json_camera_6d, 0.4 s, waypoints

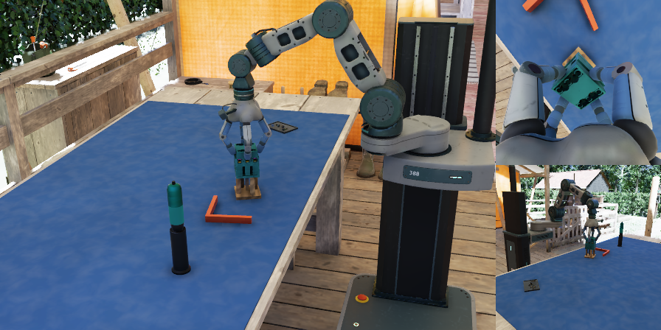R -5 -49 1805, 4 92 39, -10 -38 92, 70, tips 0 -43 158, 39 0 157, 0 46 158, -38 0 157. Base. Camera 823, -3 -92 -40
{"arm": {"position": [-0.005, -0.049, 1.805], "rotation": [-0.994, 0.073, -0.081, -0.103, -0.384, 0.918], "gripper": 0.070, "thumb": [0.000, -0.043, 0.158], "index": [0.039, 0.000, 0.157], "middle": [0.000, 0.046, 0.158], "ring": [-0.038, 0.000, 0.157]}, "base": [0.000, 0.000, 0.000]}

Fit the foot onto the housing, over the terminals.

{"arm": {"position": [-0.005, -0.047, 1.803], "rotation": [-0.994, 0.077, -0.079, -0.104, -0.413, 0.905], "gripper": 0.055, "thumb": [0.000, -0.035, 0.156], "index": [0.030, 0.004, 0.155], "middle": [-0.001, 0.032, 0.154], "ring": [-0.029, 0.004, 0.155]}, "base": [0.000, 0.000, 0.000]}
